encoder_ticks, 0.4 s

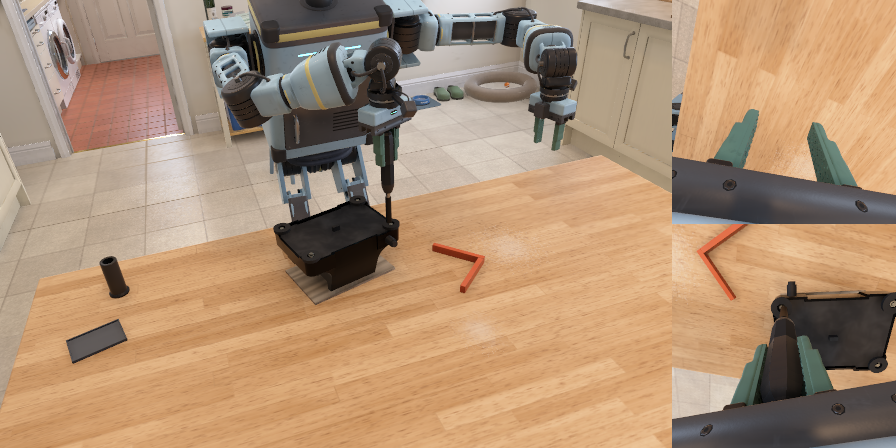R joints 107 5 -70 70 80 -107 39, 541 0 1062, -1 1 -100, 42 -91 -1, 29. L joints 94 82 -77 102 -93 87 -59, 419 500 952, 0 1 -100, 98 18 0, 51. Torso joints 457. Base. Camera 1506 -374 1550, -82 21 -53, 29 95 -7
3264,2102,1253,2844,2957,830,2486,29,3116,2977,1168,3214,988,3036,1373,51,457,0,0,2048

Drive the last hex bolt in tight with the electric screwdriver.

3334,2222,1177,2874,3057,858,2253,0,3113,2980,1167,3216,986,3029,1374,51,457,0,0,2048
